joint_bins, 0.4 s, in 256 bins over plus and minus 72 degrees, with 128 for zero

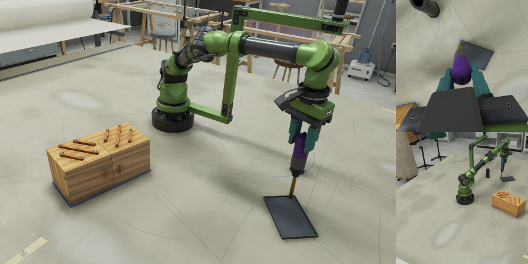R joints -49 55 54 46 -74 112 -110, 189 523 962, -7 3 -100, 37 93 0, 37. Camera 879 607 1348, -75 -42 -51, -52 85 6

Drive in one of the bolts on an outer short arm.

129 129 130 127 130 126 128 99
